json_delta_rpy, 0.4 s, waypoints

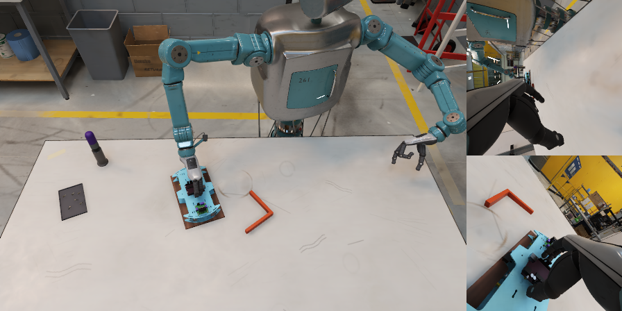R 346 -553 65, 2 -8 -100, 100 6 2, 65, tips 15 8 125, 21 87 126, 4 88 125. L 519 252 118, 51 -39 -76, 61 79 0, 50, tips 15 -2 124, 15 -91 125, 7 -44 74. Base. Camera 1107 -612 1148, -61 17 -77, 28 96 -1

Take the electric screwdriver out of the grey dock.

{"right": {"position": {"x": -0.1, "y": -0.5, "z": 14.0}, "grip": 0.71, "thumb": {"thumb_x": 0.0, "thumb_y": -2.8, "thumb_z": 0.0}, "index": {"index_x": 0.0, "index_y": 0.7, "index_z": -0.1}, "middle": {"middle_x": 0.1, "middle_y": 1.0, "middle_z": 0.0}}, "left": {"rotation": {"roll": 0.1, "pitch": 0.0, "yaw": 0.0}, "grip": 0.53, "thumb": {"thumb_x": 0.0, "thumb_y": 0.2, "thumb_z": 0.0}, "index": {"index_x": 0.1, "index_y": 0.6, "index_z": 0.0}, "middle": {"middle_x": 0.0, "middle_y": -0.1, "middle_z": -0.3}}}
